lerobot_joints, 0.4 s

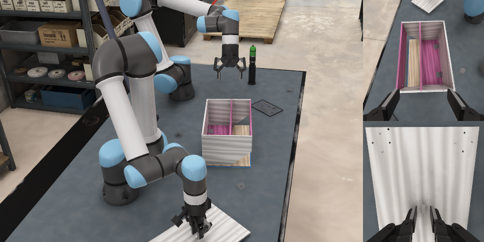R joints -44 3 137 139 90 80, 423 -585 50, 0 0 -100, -83 56 0, 26. L joints 8 -20 122 110 66 -72, 388 139 274, 7 -41 -91, -99 -14 -1, 85. Camera 736 -1582 1143, -28 80 -53, 95 29 -6
{"right_j1.pos": -43.9, "right_j2.pos": 2.8, "right_j3.pos": 136.5, "right_j4.pos": 139.1, "right_j5.pos": 90.0, "right_j6.pos": 80.0, "right_grip.pos": 30, "left_j1.pos": 8.2, "left_j2.pos": -20.1, "left_j3.pos": 122.3, "left_j4.pos": 109.8, "left_j5.pos": 66.3, "left_j6.pos": -71.9, "left_grip.pos": 100}

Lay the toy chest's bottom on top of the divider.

{"right_j1.pos": -43.9, "right_j2.pos": 4.4, "right_j3.pos": 137.2, "right_j4.pos": 141.8, "right_j5.pos": 90.0, "right_j6.pos": 80.1, "right_grip.pos": 30, "left_j1.pos": 8.3, "left_j2.pos": -20.1, "left_j3.pos": 122.3, "left_j4.pos": 109.8, "left_j5.pos": 66.3, "left_j6.pos": -71.9, "left_grip.pos": 100}
